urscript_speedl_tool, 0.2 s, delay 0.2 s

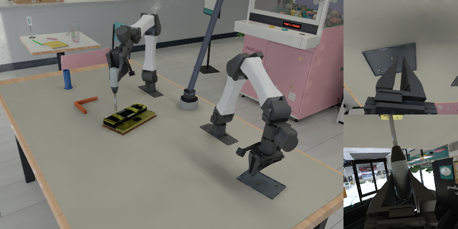R -244 501 1323, -28 50 -82, 95 0 -32, 37. L 307 677 889, -6 100 0, -39 -2 92, 13. Camera 723, 1 45 89, 100 -3 0

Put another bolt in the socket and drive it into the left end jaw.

speedl(in_tool([0.000, 0.000, 0.000, 0.00, 0.00, 0.00]), a=5) # right
rq_move(163) # right
speedl(in_tool([-0.043, -0.037, 0.012, 0.04, -0.08, -0.15]), a=5) # left
rq_move(212) # left
